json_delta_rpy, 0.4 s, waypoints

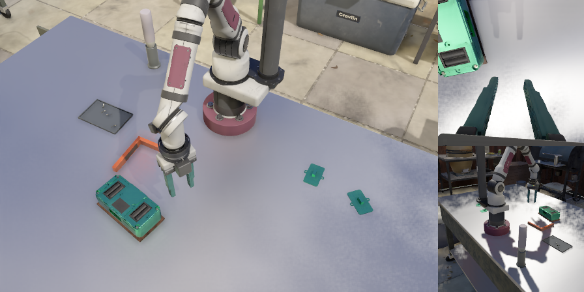R 358 69 108, -1 1 -100, -89 45 1, 41. Camera 783 442 936, -54 -34 -77, -52 86 -1

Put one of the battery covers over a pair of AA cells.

{"arm": {"position": {"x": -71.5, "y": 64.0, "z": -3.4}, "rotation": {"roll": 0.3, "pitch": 1.5, "yaw": -15.2}, "grip": 0.33}}
